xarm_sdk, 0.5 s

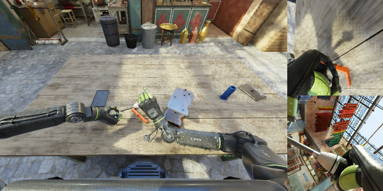R 439 10 166, 95 26 -15, -2 55 84, 0, tips 15 43 122, 21 49 125, 4 44 121, -12 47 122, -27 89 109. L 401 138 83, 81 -47 -36, 56 42 71, 0, tips 18 -39 107, 20 -52 108, 6 -45 63, -10 -43 56, -22 -41 51. Base. Head 0 50. Camera 99 1 577, 64 0 -77, 0 -100 0
right.set_servo_cartesian([439.1, 10.0, 166.3, 100.2, 31.9, 110.9])
right.set_gripper_position(0)
right.move_thumb(15.1, 43.1, 122.0)
right.move_index(21.1, 49.4, 125.2)
right.move_middle(4.1, 44.2, 121.1)
right.move_ring(-12.0, 47.2, 121.9)
right.move_little(-27.5, 89.1, 109.2)
left.set_servo_cartesian([400.7, 137.6, 83.3, 116.8, 37.0, 76.8])
left.set_gripper_position(0)
left.move_thumb(18.2, -39.2, 106.5)
left.move_index(20.2, -51.5, 108.0)
left.move_middle(6.5, -45.1, 63.1)
left.move_ring(-10.1, -42.8, 56.1)
left.move_little(-22.2, -41.4, 51.3)
base.move(0.0, 0.0, 0.0)
head.move(0.0, 50.0)

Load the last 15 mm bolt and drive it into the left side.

right.set_servo_cartesian([438.9, 9.8, 167.1, 100.5, 31.8, 111.0])
right.move_thumb(20.0, 64.1, 113.0)
right.move_index(18.1, 22.3, 110.2)
right.move_middle(4.3, 43.4, 120.6)
right.move_ring(-12.0, 47.4, 121.9)
right.move_little(-27.2, 89.2, 109.5)
left.set_servo_cartesian([402.6, 136.0, 84.2, 116.8, 37.0, 76.9])
left.move_thumb(18.4, -43.0, 104.6)
left.move_index(20.6, -46.5, 104.1)
left.move_middle(6.5, -45.1, 63.6)
left.move_ring(-10.2, -43.0, 55.9)
left.move_little(-21.4, -41.4, 51.4)
base.move(0.0, 0.1, 0.0)
